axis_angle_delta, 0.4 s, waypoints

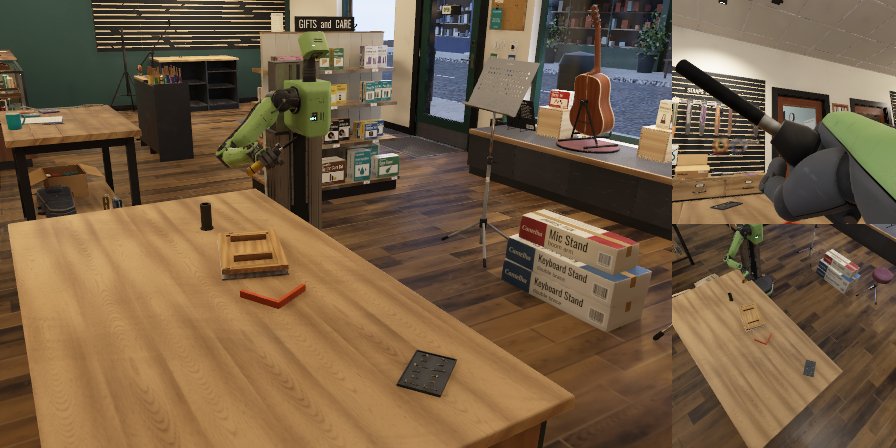R 639 -435 222, 87 18 -46, 48 -54 69, 0, tips 35 63 103, 20 37 69, 6 36 68, -9 33 62. Base. Camera 2475 -1291 750, -81 48 -34, 51 86 1

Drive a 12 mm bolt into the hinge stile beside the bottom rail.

position: 1.8 3.5 -0.2; rotation: 0.93 -0.34 0.13 9.8; thumb: -0.1 0.2 -0.1; index: 0.1 1.0 -1.1; middle: 0.1 0.7 -1.1; ring: -0.1 0.9 -0.7
base: 0.0 0.0 0.0
